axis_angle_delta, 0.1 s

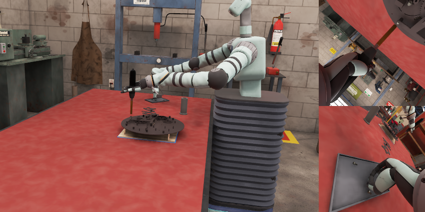R 584 -220 -1, 0 -1 -100, -9 100 -1, 0, tips 15 35 89, 16 46 90, 5 38 53. L 621 438 195, 64 76 -16, -72 65 23, 0, tips 15 -58 96, 18 -62 105, 4 -32 101. Base. Camera 215 1853 501, 16 -96 -25, -98 -17 5

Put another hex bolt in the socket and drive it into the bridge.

right position: -0.1 0.0 -0.1; rotation: -0.50 -0.01 -0.86 0.1; thumb: 0.0 0.3 -0.1; index: 0.0 -0.2 -0.1; middle: 0.0 0.0 0.0
left position: 0.0 0.0 0.1; rotation: -0.77 0.62 -0.17 0.3; thumb: 0.4 -2.1 -1.7; index: -0.1 0.8 -0.1; middle: 0.1 0.5 -0.3
base: 0.0 0.0 0.0
